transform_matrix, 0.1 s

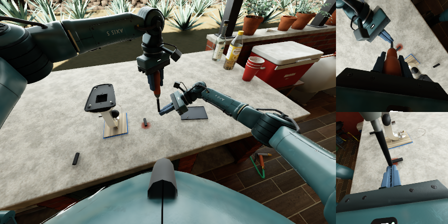R 533 15 82, -17 85 -50, 98 19 -1, 2. L 533 30 241, -1 -1 -100, -71 71 0, 34. Base. Camera 109 -2 535, 68 -2 -73, -3 -100 0
right matrix: -0.088 0.982 -0.169 0.533 0.491 0.190 0.850 0.015 0.867 -0.008 -0.498 0.082; gripper: 0.002
left matrix: -0.705 -0.709 -0.011 0.533 -0.709 0.705 -0.014 0.030 0.017 -0.002 -1.000 0.241; gripper: 0.034
base: 0.000 0.000 0.000

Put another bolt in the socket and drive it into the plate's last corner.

right matrix: -0.088 0.982 -0.170 0.533 0.488 0.191 0.852 0.016 0.868 -0.008 -0.496 0.082; gripper: 0.000
left matrix: -0.621 -0.784 -0.001 0.532 -0.783 0.621 -0.024 0.033 0.019 -0.015 -1.000 0.241; gripper: 0.000
